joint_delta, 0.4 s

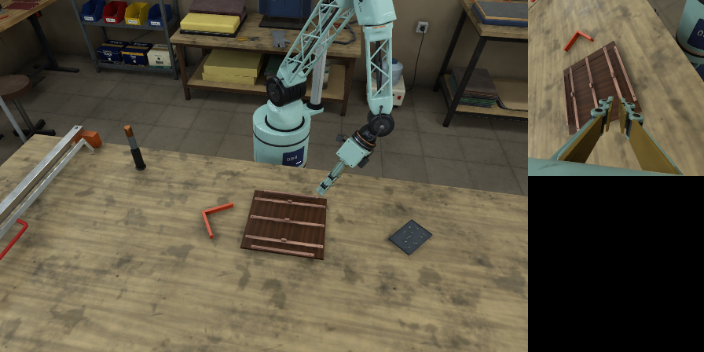R joints -8 27 134 -47 41 26, 513 -96 112, -12 -50 -86, -42 81 -41, 14. Torso joints 10. Base. Camera 1259 -735 1120, -64 32 -70, 45 89 0

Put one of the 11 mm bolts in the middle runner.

R455497496416471759500 B500500500
